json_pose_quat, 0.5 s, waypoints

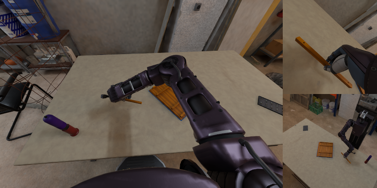R 496 77 67, 0 0 -100, 97 -26 0, 7, tips 12 27 105, 18 47 106, 3 48 105, -11 46 102, -23 42 92. Base. Head -4 53. Camera 126 -6 591, 61 -5 -79, -8 -100 0
{"arm": {"position": [0.496, 0.077, 0.067], "rotation": [0.000, 0.793, 0.610, 0.001], "gripper": 0.007, "thumb": [0.012, 0.027, 0.105], "index": [0.018, 0.047, 0.106], "middle": [0.003, 0.048, 0.105], "ring": [-0.011, 0.046, 0.102], "little": [-0.023, 0.042, 0.092]}, "base": [0.000, 0.000, 0.000], "head": [-0.077, 0.917]}

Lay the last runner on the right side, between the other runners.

{"arm": {"position": [0.531, -0.099, 0.127], "rotation": [-0.002, 0.666, 0.746, 0.003], "gripper": 0.000, "thumb": [0.012, 0.034, 0.103], "index": [0.018, 0.043, 0.105], "middle": [0.004, 0.047, 0.105], "ring": [-0.011, 0.045, 0.101], "little": [-0.023, 0.043, 0.092]}}
